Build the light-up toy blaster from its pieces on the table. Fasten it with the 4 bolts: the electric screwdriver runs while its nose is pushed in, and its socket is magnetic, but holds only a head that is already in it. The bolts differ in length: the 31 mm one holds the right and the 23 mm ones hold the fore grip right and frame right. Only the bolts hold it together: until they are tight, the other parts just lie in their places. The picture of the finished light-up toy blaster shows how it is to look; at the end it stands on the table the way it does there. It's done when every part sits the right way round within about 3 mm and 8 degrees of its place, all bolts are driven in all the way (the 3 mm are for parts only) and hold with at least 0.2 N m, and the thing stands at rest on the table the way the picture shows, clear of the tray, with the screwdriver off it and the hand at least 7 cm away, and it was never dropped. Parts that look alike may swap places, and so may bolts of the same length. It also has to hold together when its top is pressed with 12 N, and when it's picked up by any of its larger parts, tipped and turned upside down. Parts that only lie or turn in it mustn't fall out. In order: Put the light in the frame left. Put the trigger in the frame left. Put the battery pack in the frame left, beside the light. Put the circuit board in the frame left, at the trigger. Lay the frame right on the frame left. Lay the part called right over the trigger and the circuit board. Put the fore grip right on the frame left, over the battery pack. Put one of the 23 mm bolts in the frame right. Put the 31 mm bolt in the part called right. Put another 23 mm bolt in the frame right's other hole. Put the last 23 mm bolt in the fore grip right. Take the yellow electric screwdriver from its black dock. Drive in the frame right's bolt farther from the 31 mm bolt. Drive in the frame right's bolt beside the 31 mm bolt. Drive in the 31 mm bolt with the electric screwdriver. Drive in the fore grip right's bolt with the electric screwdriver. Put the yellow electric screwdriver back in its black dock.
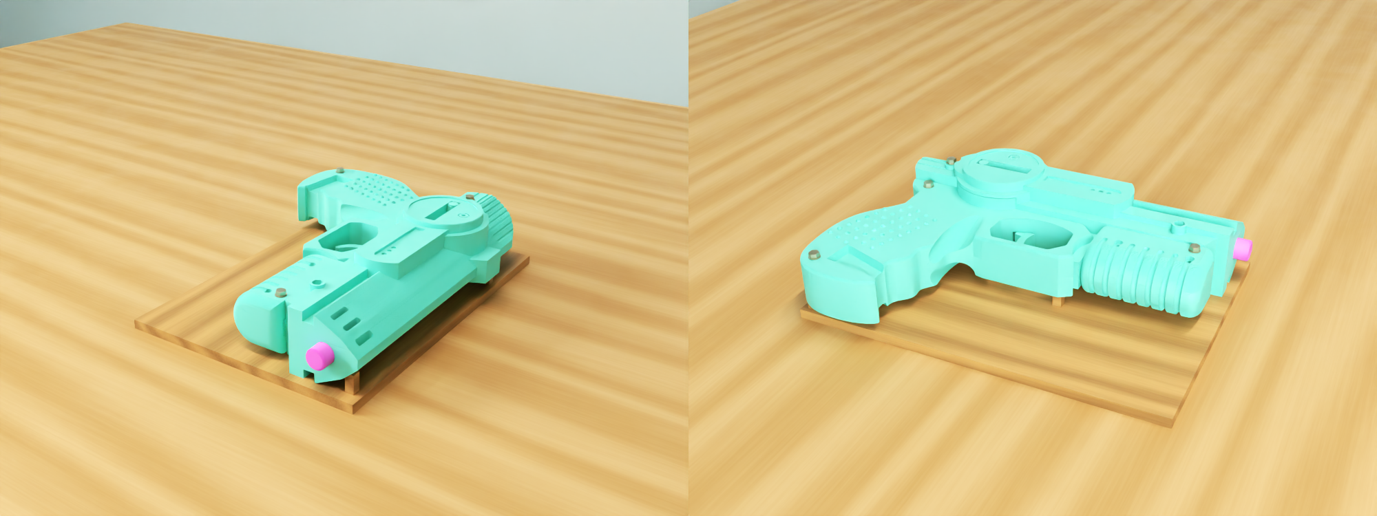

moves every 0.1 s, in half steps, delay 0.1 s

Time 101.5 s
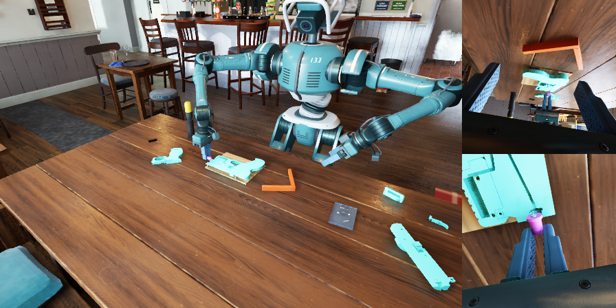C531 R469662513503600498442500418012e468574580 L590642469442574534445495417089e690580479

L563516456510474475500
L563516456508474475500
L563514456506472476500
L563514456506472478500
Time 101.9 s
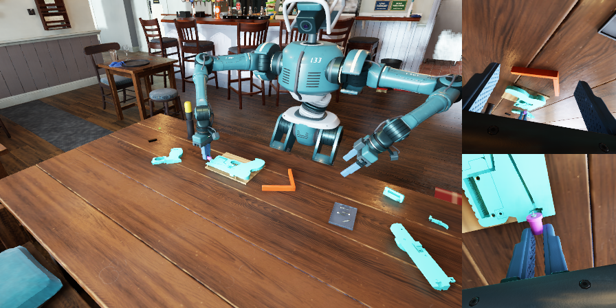C531 R469662513503600498442500418012e468574580 L604645459451582529462510408089e693579482

L565514456506472478500
L565514456506472476500
L563514456504470476500
L563514456503470479500
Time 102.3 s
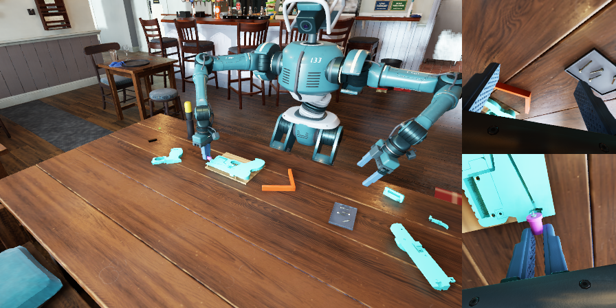C531 R469662513503600498442500418012e468574580 L617648449460588524484519403089e694577484

L565514458503470479500
L565514458503470479500
L563514456501468479500
L562512454499468480500
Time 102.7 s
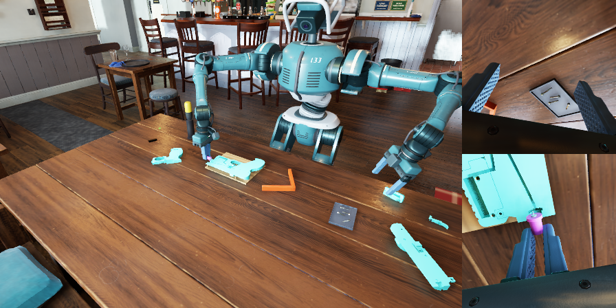C531 R469662513503600498442500418012e468574580 L631651440469593518509522403089e695577485

L563512456499468480500
L563512456499468482500
L563512458499468482500
L565512458497468482500
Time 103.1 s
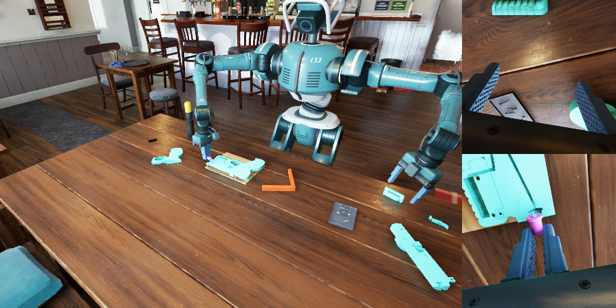C531 R469662513503600498442500418012e468574580 L646654429480597511538518409089e695577484

L565512456495468483500
L564510454493468483500
L563510456493468483500
L557510460494470485500
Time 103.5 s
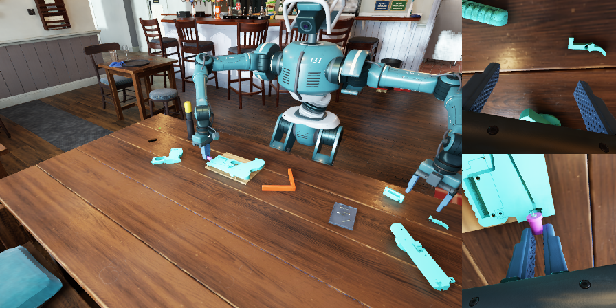C531 R469662513503600498442500418012e468574580 L658657420489599506557511419089e694578483

L551510466494474487500
L537508476495482491500
L523504485497488495500
L511502493
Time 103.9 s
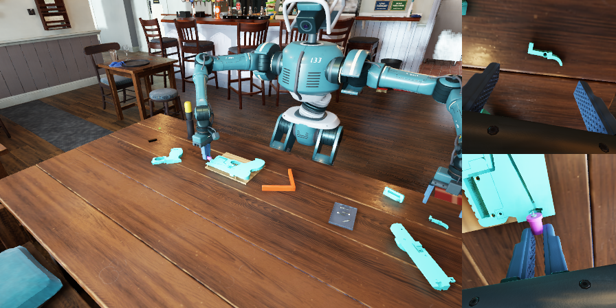C531 R469662513503600498442500418012e468574580 L669659413498600501572502431089e692579481

L503500497499498498500
hold
hold
hold
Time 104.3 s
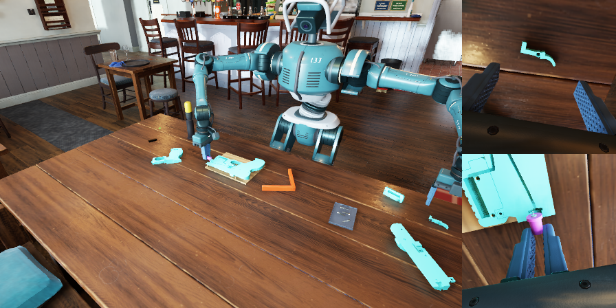C531 R469662513503600498442500418012e468574580 L670659412499600500574501433089e692579481

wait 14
R499502498
R499504498
R501506498
R501506498499498498500
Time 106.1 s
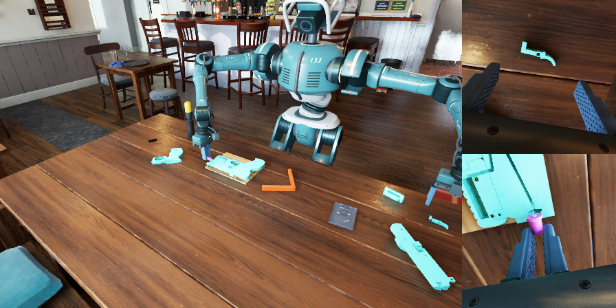C531 R469663513503600498442500418012e468574579 L670659412499600500574501433089e692579481

R499506498
hold
R500504500
R502504499
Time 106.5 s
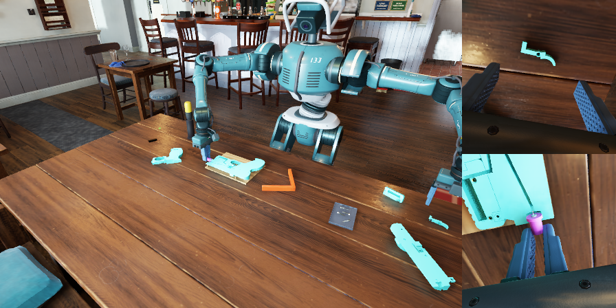C531 R469664513504600498443500418012e468575579 L670659412499600500574501433089e692579481

R502504499
R502504499
R500504500
R500504500
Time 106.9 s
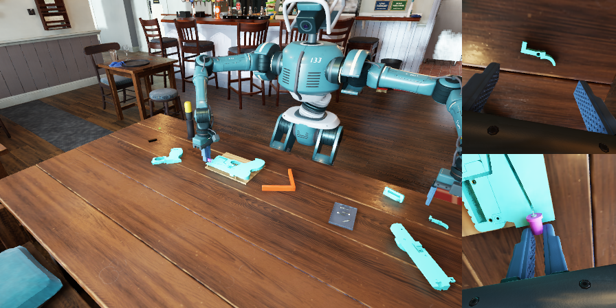C531 R469665512504600498443500418012e468575579 L670659412499600500574501433089e692579481

hold
R500500500
hold
hold
hold
hold
hold
hold
hold
R500502500
hold
R502504499
hold
R500500500
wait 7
R502498499
R500496500
R500496500
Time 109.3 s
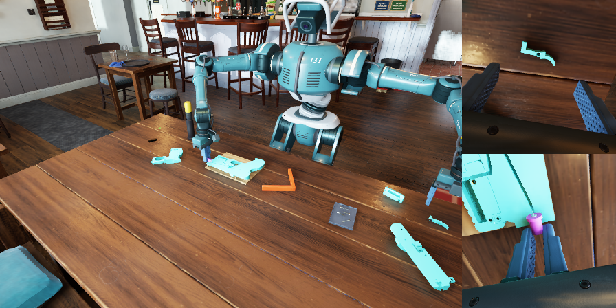C531 R470665512504600498443500418012e468575579 L670659412499600500574501433089e692579481

R500496500
R500496500
hold
hold
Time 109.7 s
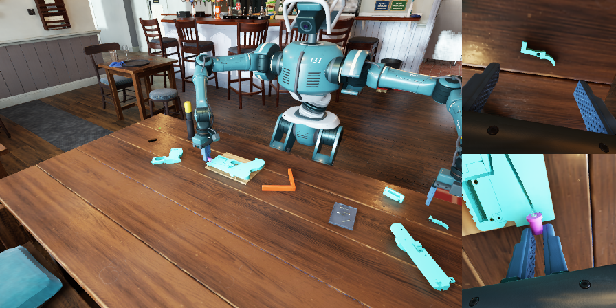C531 R470664512503600498443500418012e468575579 L670659412499600500574501433089e692579481

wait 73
R500500500498500501500
R500500500497500503500
R498500501497500503500
R496500501497500503500
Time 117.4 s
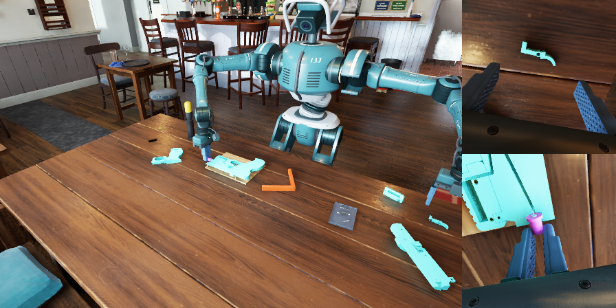C531 R470664512503600497443499418012e468574579 L670659412499600500574501433089e692579481

hold
R501502502498500501500
R500504500498500501500
R500504500
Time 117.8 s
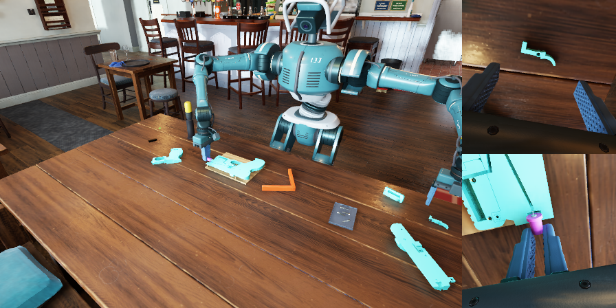C531 R469664513501600495443496418012e467574581 L670659412499600500574501433089e692579481

R500504500
R502504499
hold
R502502499
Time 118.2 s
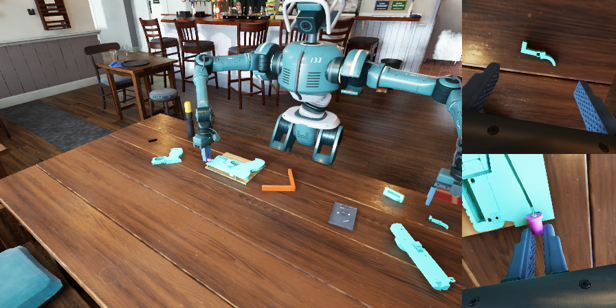C531 R469665513501600494443496418012e467575580 L670659412499600500574501433089e692579481

R502504499
R500504500
R499506498
R499504498
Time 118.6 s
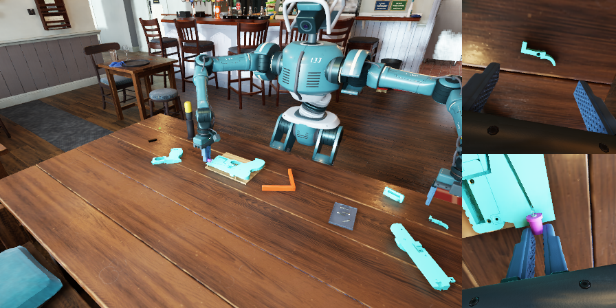C531 R469665513501600494443496418012e468575580 L670659412499600500574501433089e692579481

R502504499
R502504499
hold
R499498498
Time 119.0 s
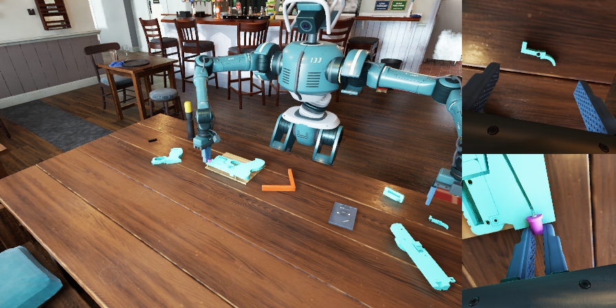C531 R469666513501600495443496418012e468576580 L670659412499600500574501433089e692579481

hold
hold
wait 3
R502498499500500500514
R502498499500500500508
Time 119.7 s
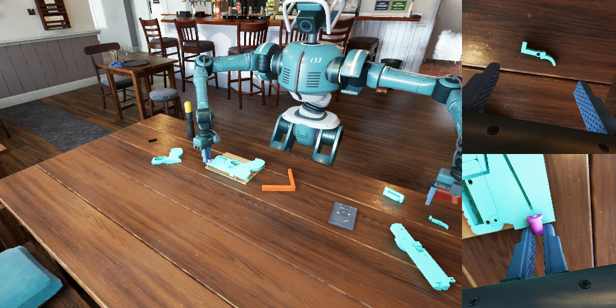C531 R469666513501600495443496418012e468575580 L670659412499600500574501433089e692579481

R502500499
hold
R498500501
R498496501
R501486502
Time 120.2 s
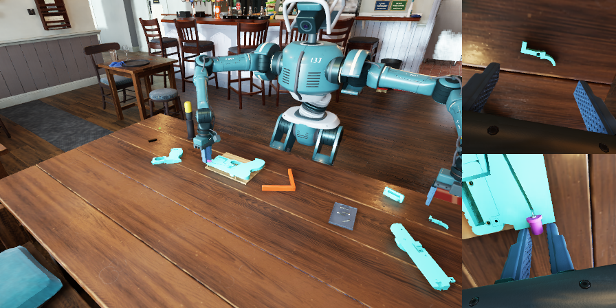C531 R469666512501600495443496418020e468575580 L670659412499600500574501433089e692579481

R502470501
R502456501
R501444502
R501444504
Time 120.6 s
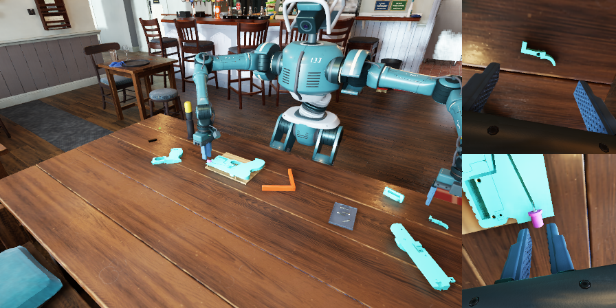C531 R470660513501600494443496418020e467573582 L670659412499600500574501433089e692579481

R499456502
R500474500
R500488500
hold
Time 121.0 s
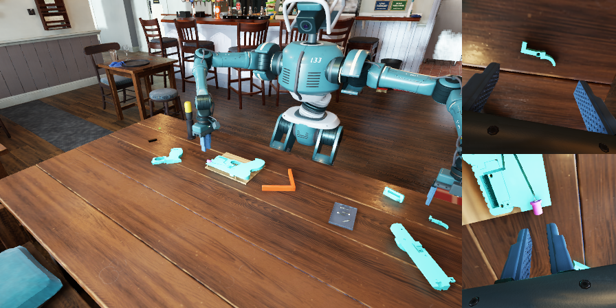C531 R470651513501600495443496418020e467569584 L670659412499600500574501433089e692579481

hold
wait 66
L500500500500500500496
L501508502
L501516502500500500496
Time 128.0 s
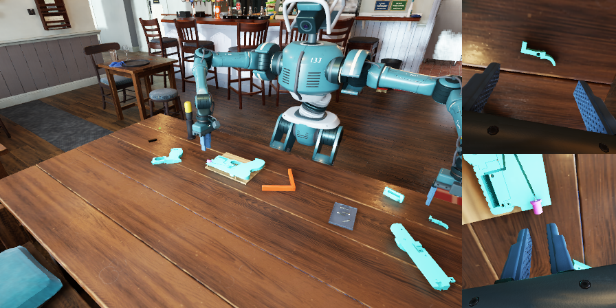C531 R470650513501600495443496418020e467568584 L670659412499600500574501433085e692579481

L501530504500500500496
L503542505
L503548505500500500496
L501544504
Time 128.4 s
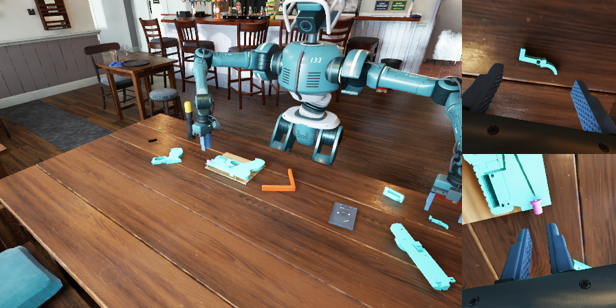C531 R470650513501600495443496418020e467568584 L671666413499600500574501433077e691581481

L500532500500500500496
L500520500
L500508500500500500496
hold
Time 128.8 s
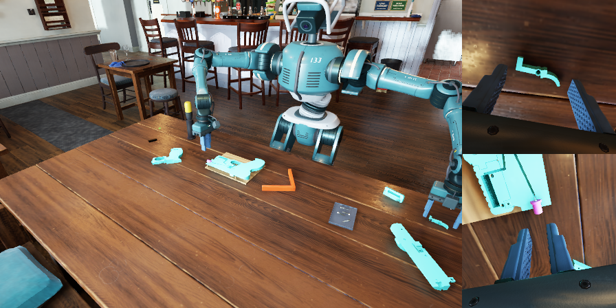C531 R470650513501600495443496418020e467568584 L671672413499600500574501433069e690583479

L500500500
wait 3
L500500500500500500503
hold
L500500500500500500497
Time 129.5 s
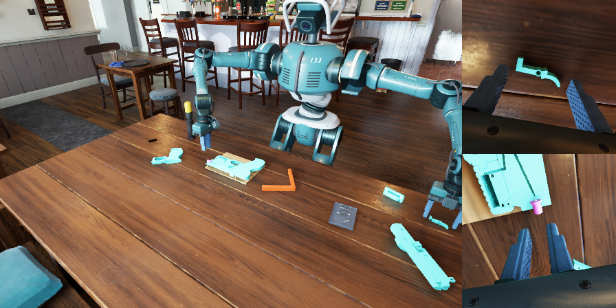C531 R470650513501600495443496418020e467568584 L671672413499600500574501433072e690583479

L500504500
L500508500
L500512500
L500512500
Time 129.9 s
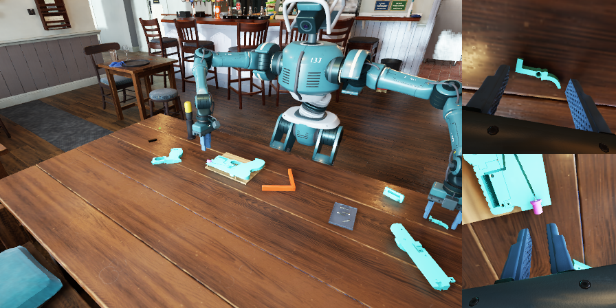C531 R470650513501600495443496418020e467568584 L671673413499600500574501433067e690583479

L500510500
L500506500
hold
hold
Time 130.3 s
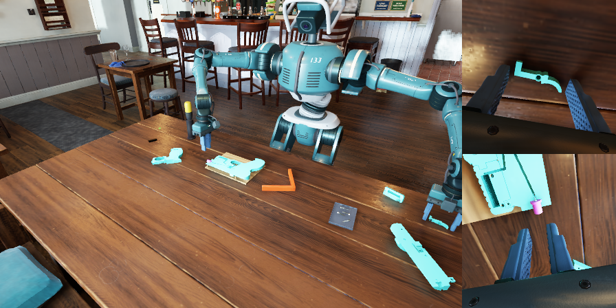C531 R470650513501600495443496418020e467568584 L671675413499600500574501433067e689584478

L500500500500500500496
hold
L500500500500500500496
hold
L500500500500500500496
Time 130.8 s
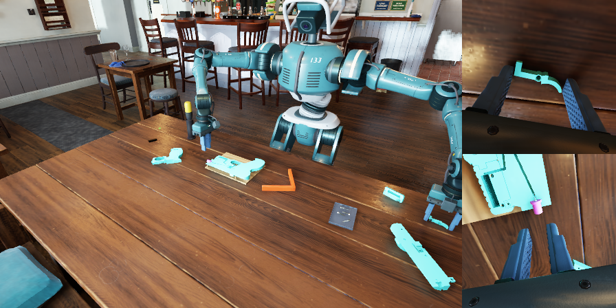C531 R470650513501600495443496418020e467568584 L671675413499600500574501433060e689584478

hold
L500500500500500500496
hold
L500500500500500500496
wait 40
R500500500500500500512 L500498500
R504496501498498499500 L500492500
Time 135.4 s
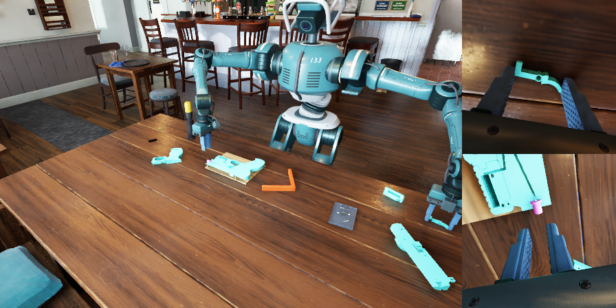C531 R470650513501600495443496418020e467568584 L671675413499600500574501433055e689584478

R510490499493494498500 L500482500
R522480496488488493500 L497468503501498502500
R532472496485484490500 L489458507502496501500
R538464496480480489500 L475454515509494504500
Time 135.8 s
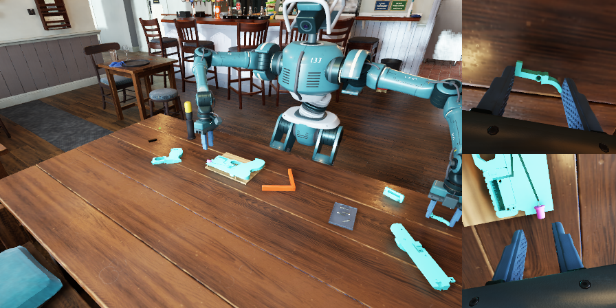C531 R473647513505599489448493415032e466568587 L670670414499600501575501434055e690583479

R543460497476476488500 L461454523515490508500
R545458496474474486500 L443458536520484511500
R546458496472476489500 L429462544522480513500
R546458496472476489500 L422466550526478514500
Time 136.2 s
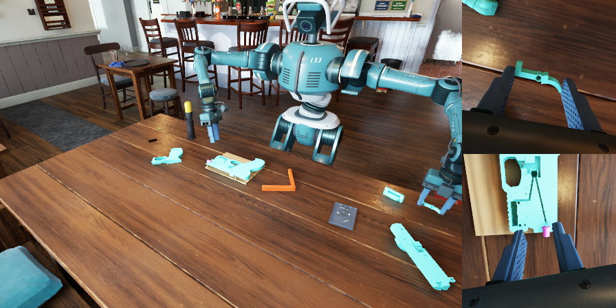C531 R482639512517595473462481409032e465568596 L661661420492599511580513441055e691580480

R546458496472476489500e501500541 L420468551528478513500
R546456496471476491500 L420468551528478513500
R546454496469478492500 L420468551530478513500e489500491
R545454496469478494500 L420466551530480513500
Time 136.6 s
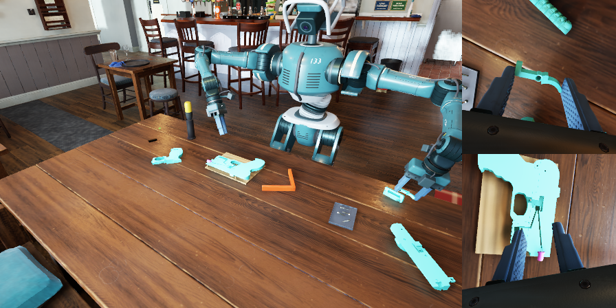C531 R492630511529586458476464410032e465569605 L644654430480594528586530459055e690581480

R545456498469478494500 L420468551532480510500
R545458498469480494500 L420468551531480508500
R545454496467480494500 L420464551531480508500
R545454498466480497500 L420464551531482508500
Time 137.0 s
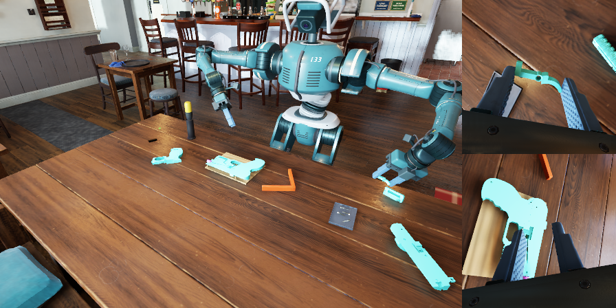C531 R501620511540573445487445417032e466570613 L627647442469584544588543481055e688582477

R543454499466482497500 L422464550533482508500
R543454499466484499500 L422464550535484505500
R545454498465484499500 L422464548535484505500
R545454498465484499500 L421464546535484505500e479508483
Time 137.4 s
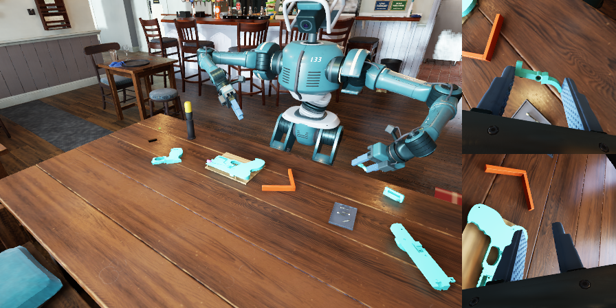C531 R510611511548558434497426433032e467572619 L610639452459570558587549503055e685584475

R545454498465486499500 L421462546534486503500
R545452498465488499500 L419462547536488503500
R545454498465488499500 L421464546536488503500
R542460493467490501500 L423464546536488503500
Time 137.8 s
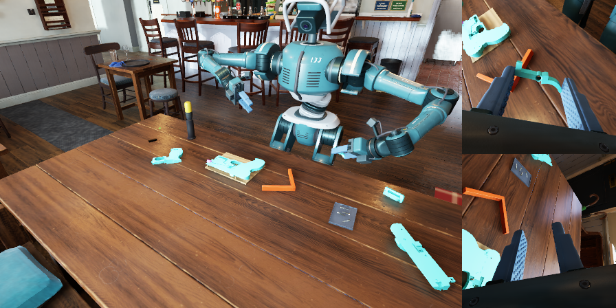C531 R520601510555539427502411454032e467575622 L593631463451552570585547524055e679587471

R540468487471492502500 L423462546535488501500
R538480481480494501500 L421462546537490500500
R533492477487496499500 L423462546537492500500
R523500479494500500500 L424462548537494500500
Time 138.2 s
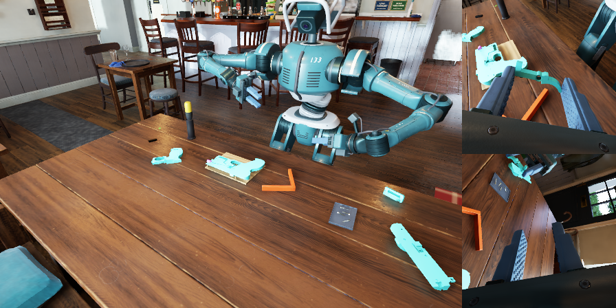C531 R528595507559526424505404471032e467577619 L577623473445533577582538542055e673591467

R512504484 L424462548537494500500e460518484
R506502492e498488486 L425460545537494500500
L425460543537496500500
L425462543537498500500
